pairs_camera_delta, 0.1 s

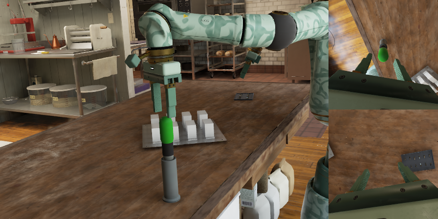R 388 -175 1858, -36 88 32, 22 -26 94, 81. L 0 1 932, 7 97 25, -47 -19 86, 62. Base. Camera 476, -7 -97 -25

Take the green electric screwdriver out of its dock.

R: position x=+0 y=+0 z=+0 | L: position x=+1 y=+28 z=+8 | base forward=+0 left=+0 turn_left=+0.0
